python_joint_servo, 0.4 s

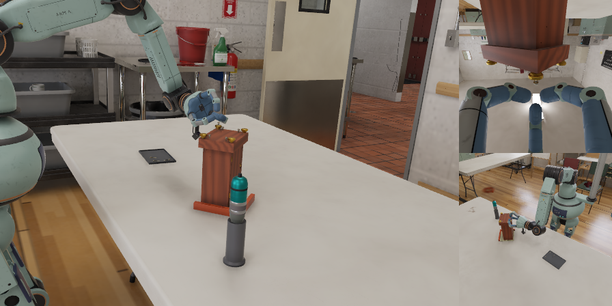R joints -8 61 89 -86 92 95, 542 -179 233, 5 -100 -1, 86 3 50, 15, tips 0 -15 132, 13 8 133, -13 8 132. Torso joints 321. Base. Camera -50 -1214 494, 50 81 -29, 86 -51 6
arm.servo_j([-0.132, 1.069, 1.552, -1.496, 1.603, 1.650])
arm.gripper.move(0.015)
arm.move_thumb(0.000, -0.015, 0.132)
arm.move_index(0.013, 0.008, 0.133)
arm.move_middle(-0.013, 0.008, 0.132)
torso.move(0.321)
base.move(0.000, 0.000, 0.000)

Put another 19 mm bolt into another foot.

arm.servo_j([-0.137, 1.062, 1.554, -1.491, 1.606, 1.647])
